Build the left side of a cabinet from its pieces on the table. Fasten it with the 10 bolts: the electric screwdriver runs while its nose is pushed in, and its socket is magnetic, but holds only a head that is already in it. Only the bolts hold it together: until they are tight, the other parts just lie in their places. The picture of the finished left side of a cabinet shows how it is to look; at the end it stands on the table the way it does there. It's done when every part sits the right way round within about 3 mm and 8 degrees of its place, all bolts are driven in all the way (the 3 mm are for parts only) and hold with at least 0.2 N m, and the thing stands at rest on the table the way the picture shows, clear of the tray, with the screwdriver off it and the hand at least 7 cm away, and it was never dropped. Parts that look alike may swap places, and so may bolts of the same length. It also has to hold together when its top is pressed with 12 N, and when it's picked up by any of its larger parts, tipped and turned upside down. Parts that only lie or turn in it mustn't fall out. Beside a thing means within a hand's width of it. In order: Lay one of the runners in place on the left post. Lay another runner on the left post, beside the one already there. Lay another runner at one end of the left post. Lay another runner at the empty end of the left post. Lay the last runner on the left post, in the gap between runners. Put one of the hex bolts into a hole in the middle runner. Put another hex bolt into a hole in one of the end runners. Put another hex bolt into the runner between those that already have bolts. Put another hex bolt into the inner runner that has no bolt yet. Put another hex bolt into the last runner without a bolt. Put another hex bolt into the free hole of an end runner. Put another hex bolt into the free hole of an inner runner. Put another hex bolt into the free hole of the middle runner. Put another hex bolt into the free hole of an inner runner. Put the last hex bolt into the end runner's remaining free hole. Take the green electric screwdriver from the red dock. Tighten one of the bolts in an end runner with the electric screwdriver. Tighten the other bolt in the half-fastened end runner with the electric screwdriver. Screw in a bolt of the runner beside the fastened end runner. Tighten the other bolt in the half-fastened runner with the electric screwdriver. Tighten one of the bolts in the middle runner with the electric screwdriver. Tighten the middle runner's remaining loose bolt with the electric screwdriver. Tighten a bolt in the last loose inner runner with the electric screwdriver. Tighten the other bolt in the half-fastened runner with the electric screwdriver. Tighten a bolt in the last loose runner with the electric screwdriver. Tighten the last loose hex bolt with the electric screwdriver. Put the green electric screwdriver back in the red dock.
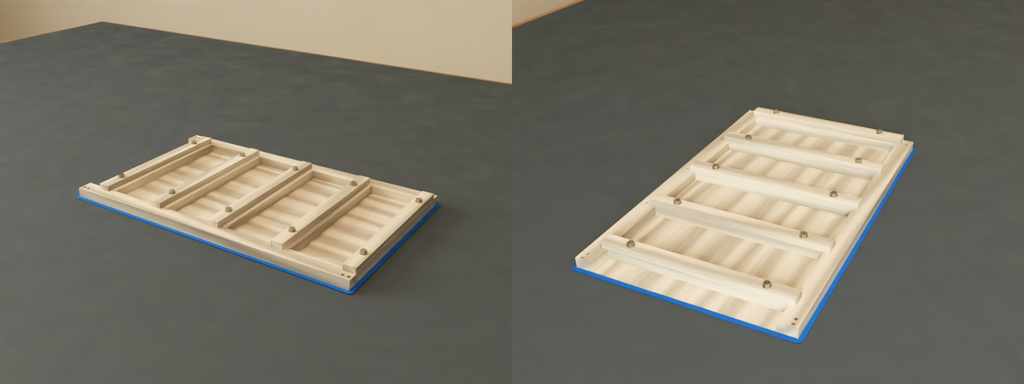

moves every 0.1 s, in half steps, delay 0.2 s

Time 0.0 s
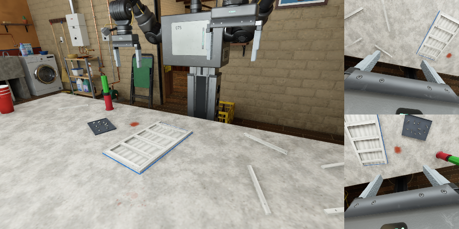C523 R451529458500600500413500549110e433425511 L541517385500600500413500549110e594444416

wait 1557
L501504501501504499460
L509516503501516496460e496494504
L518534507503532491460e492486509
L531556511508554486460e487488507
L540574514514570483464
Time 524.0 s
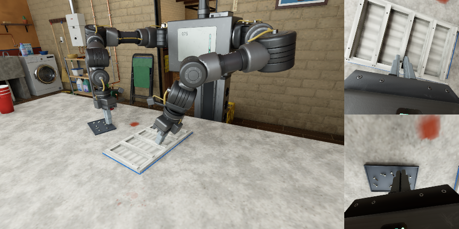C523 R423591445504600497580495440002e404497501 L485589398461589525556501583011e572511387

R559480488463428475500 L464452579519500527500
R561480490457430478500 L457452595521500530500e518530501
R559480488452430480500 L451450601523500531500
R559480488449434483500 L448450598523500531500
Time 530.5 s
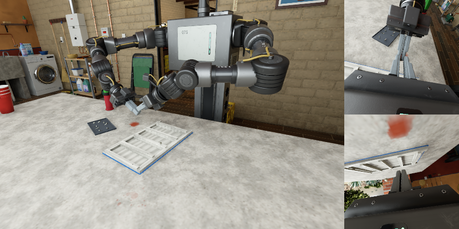C523 R461577437568557454556500583002e394512525 L462572437431556546556500583011e571528391

hold
hold
L500500500500500500489
hold
hold
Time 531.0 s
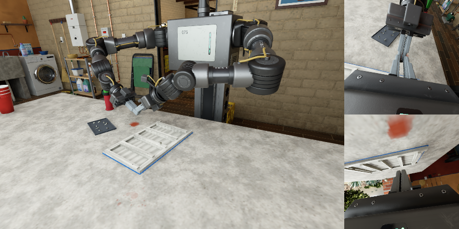C523 R461577437568557454556500583002e394512525 L461573438431557546556500583011e569529391

hold
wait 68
R500500500500500500514
R500500500500500500507
hold
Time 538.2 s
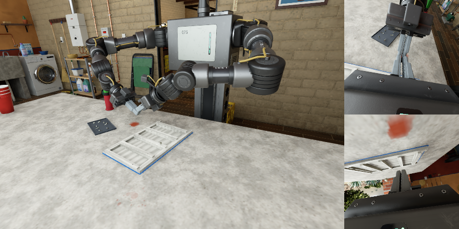C523 R461577437568557454556500583002e394512525 L461573438432557546556500583006e569529391

hold
hold
hold
R497496503 L503498500
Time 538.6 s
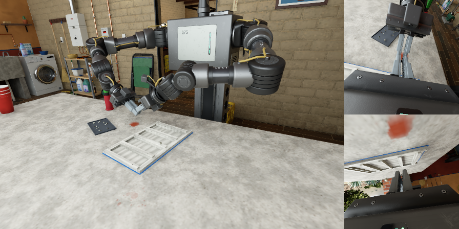C523 R461577437568557454556500583007e394512525 L461573438431557546556500583006e569529391

R492492506501500499500 L507496499
R483488509508506497500 L520498494497500497500
R475486511520514494500 L540504488494500492500
R470490513537528488500 L562512480491500486500e537470483
R470498510552542481500 L583520475489500480500
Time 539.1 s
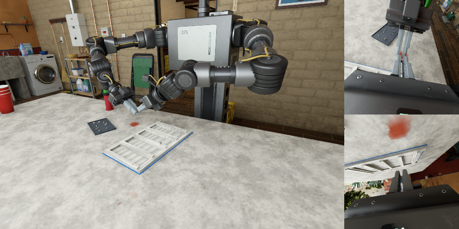C523 R458576438568558455558496582007e394511526 L463572437432558545556501583006e570528391

R473506507562552480500 L597526473484500476500
R473510504565556480500 L602528474483502475500
R475512503565560480500 L603528473483502475500
R473512504565564480500 L607528474484500473500
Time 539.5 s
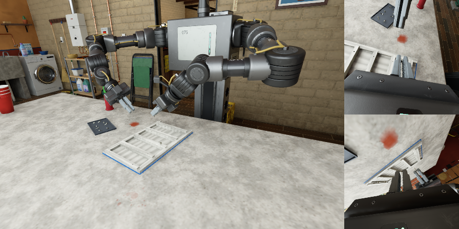C523 R452576440562566458576463554007e393508528 L480577432441570539555501583006e579522387

R473510504564566481500 L599528477486500475500
R473510504561566481500e504486484 L582530483487500479500e528476494
R473512504558568484500 L558530487490502485500
R472512506556572486500 L532526493493502490500
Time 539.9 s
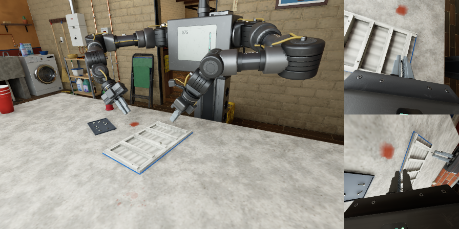C523 R447578442555575463580440496007e393507526 L500582427454583531556500583006e589517385

R472510506555574487500 L513518496
R472510506554576488500
R473510504551576488500 L500502500
R473510504549578490500
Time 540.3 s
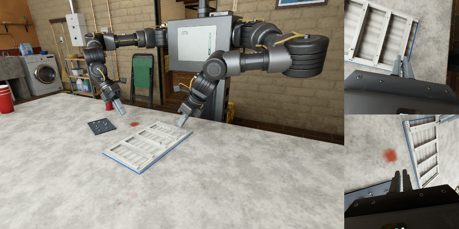C523 R441580443546583468556445438007e394505523 L506587425459587528556500583006e591516385

R473510504548578491500
R473510504545580494500e508492477
R473508504541582496500
R472508506540584497500
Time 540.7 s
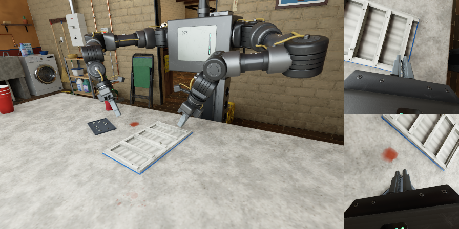C523 R436582444537590475509470405007e395505519 L506587425459587528556500583006e591516385

R470504504537584497500
R472508506535586498500
R470508504534586500500
R472510506531586503500e513488473
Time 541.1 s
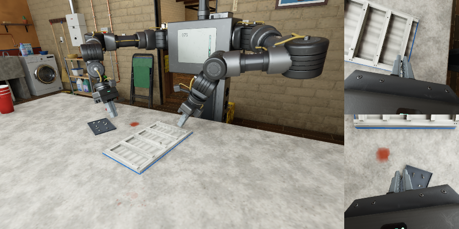C523 R430584445527595482453496412007e397505515 L506587425459587528556500583006e591516385

R473510504530586504500e513478473
R473508504525588506500e514468472
R473508504524588507500e513476473
R472502503520590508500e514470472
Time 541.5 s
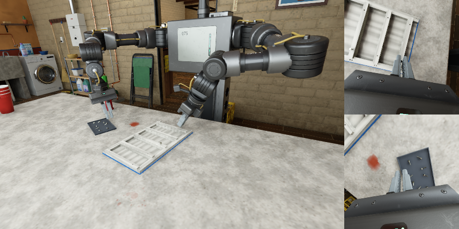C523 R425586446516598489411510455007e399502511 L506587425459587528556500583006e591516385

R473510504518588510500e517476472
R472504503514586511500e517476472
R477508506513574510500
R483500503509556508500e511484480
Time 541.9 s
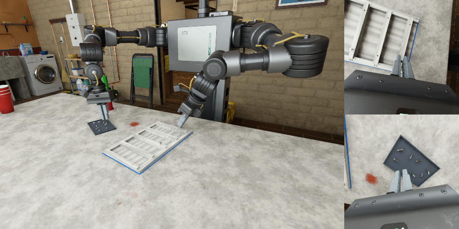C523 R419587446506600496401506515007e402497505 L506587425459587528556500583006e591516385

R492506503506534506500 Le500506500
Re507486493
hold
hold
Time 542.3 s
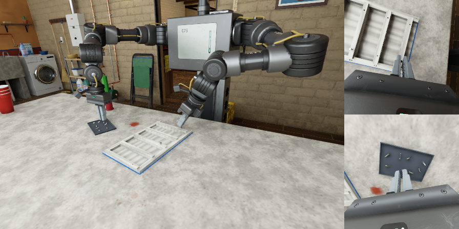C523 R416588447500600500413500549007e404495501 L506587426459587528556500583006e591515385

hold
hold
R500500500
hold
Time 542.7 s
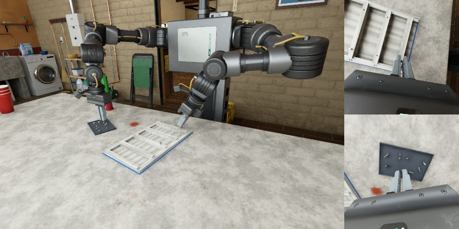C523 R416588447500600500413500549007e404494501 L506587425459587528556500583006e591516385

hold
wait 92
R500506500 L500502500501500499500
R500516500 L503506500501500496500
R501528501 L503510500
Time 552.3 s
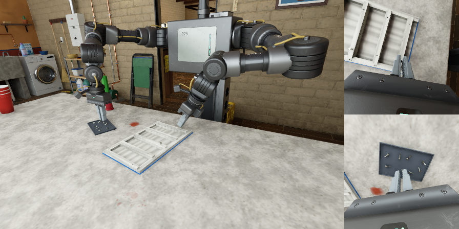C523 R416588446500600501413500549007e404494501 L506587425459587528556500583006e591516385

R501534501499500501500 L500508500
R500532500 L499506501
R499524501
R499512501 L499502501
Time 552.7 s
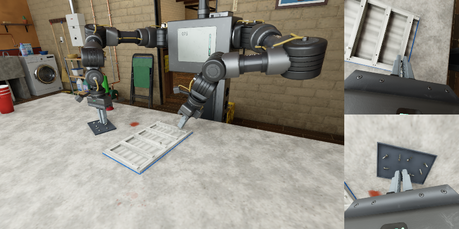C523 R416592447500600500413500549007e405497500 L506589425460587529556499583006e591517385

hold
R501504501
hold
L497502500
R501504501500500500492 L499506501
hold
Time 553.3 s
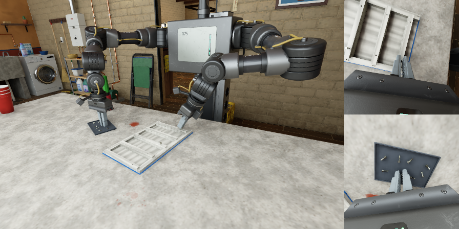C523 R416595447499600500413500549007e404499500 L506589425460587528556499583006e590517385

hold
hold
hold
hold
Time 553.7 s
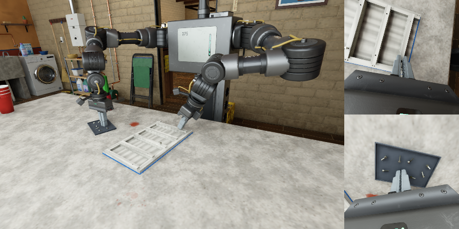C523 R416595446499600500413500549002e404499500 L506590426460587528556499583006e590518385

hold
hold
hold
hold
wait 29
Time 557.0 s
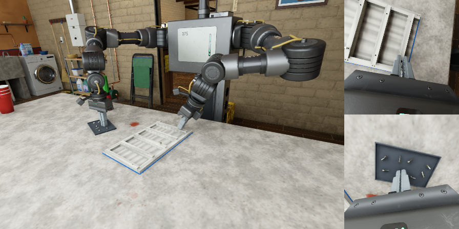C523 R416595446500600500413500549002e404499500 L506590426460587528556499583006e590518385

L499502499
L499504499
L499506499500500500514
L499504499500500500505
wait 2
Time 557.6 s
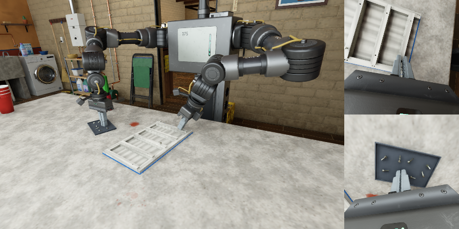C523 R416595446500600500413500549002e404499500 L506591425460587528557499582011e590518385

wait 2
R499500501
R499492501
R501482501500490497500 L500496500
R510472499497472494500 L501488501
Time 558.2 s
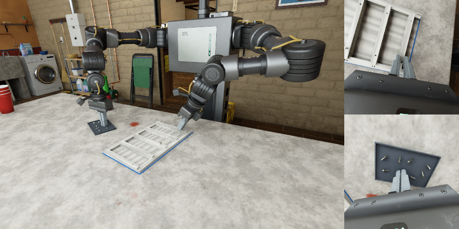C523 R416595447500600500413500549002e404499500 L506591425460587529557499582011e590518385

R517472497493450493500 L494474503500500503500
R524480496489432492500e493478516 L477462503504500507500
R527488496486418489500 L451454507509500514500
R528492494483412489500 L421450515514500523500
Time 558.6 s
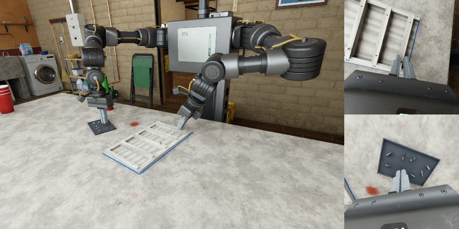C523 R418591446503600498405503532002e404496502 L505588425460587529556499583011e590517385

R530492493480410492500 L401450520517498528500
R531492491479412493500e493488516 L395450523519498530500e463520506
R531492491475412494500 L394452525520500531500
R532492493473412496500 L397454525520500531500
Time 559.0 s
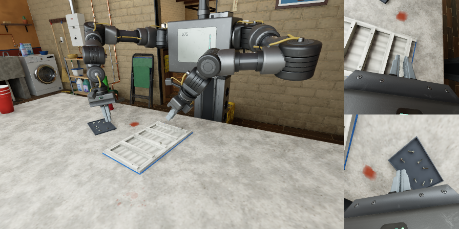C523 R424589445512599491404510473002e402494506 L492579428449578536556499583011e586518385

R531492494470414496500e492492517 L407468523516498527500
R531492497467414499500 L422484522511498520500
R530490496465414502500 L445498519507500513500
R533490496463416503500 L468506516
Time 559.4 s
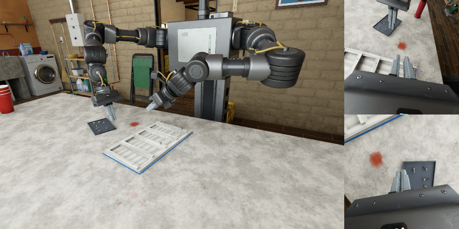C523 R430587444523596484438502422002e401492509 L471570433435561544556500583011e577524387

R531490494460416503500 L485506510
R531492494459418504500e494498514
R530492496458420506500 L500502500
R530490496453420507500
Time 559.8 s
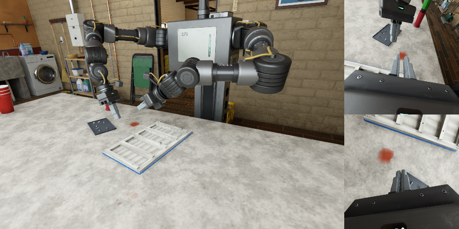C523 R436586443533592477491479403002e399492512 L463570436432556547556500583011e572527389

R530490496452422509500
R528492494451424510500e489518517
R528492494448426513500
R530492493445426513500
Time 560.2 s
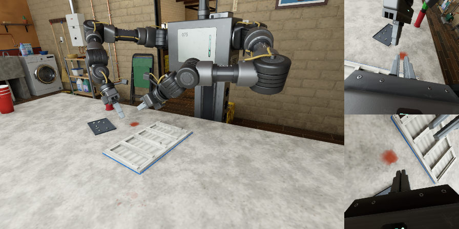C523 R442584442543585471543452424002e398492515 L463570436432556546556500583011e572528389

R531492494444428514500
R531488494442430516500
R530488496441432517500
R530488496438434517500e493524516
